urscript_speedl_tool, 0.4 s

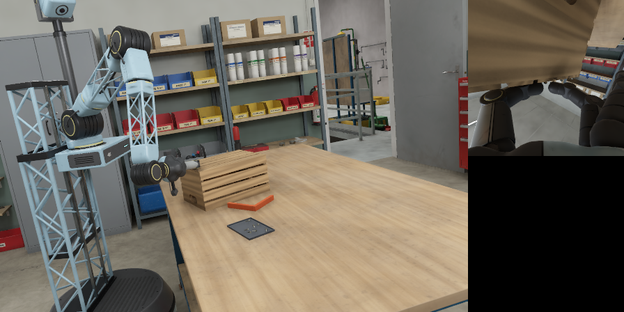R -229 319 1482, 38 16 91, -92 9 37, 8, tips 0 -17 157, 30 125 157, 0 14 160, -30 124 157. Base. Camera 1250, -3 20 98, 99 13 0

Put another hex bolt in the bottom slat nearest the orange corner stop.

speedl(in_tool([-0.030, -0.011, -0.042, 0.00, 0.11, -0.44]), a=5)
rq_move(241)
set_thumb([0.000, 0.000, 0.000])
set_index([0.000, 0.000, 0.000])
set_middle([0.000, 0.000, 0.000])
set_ring([0.000, 0.000, 0.000])
set_base([0.000, 0.000, 0.000])
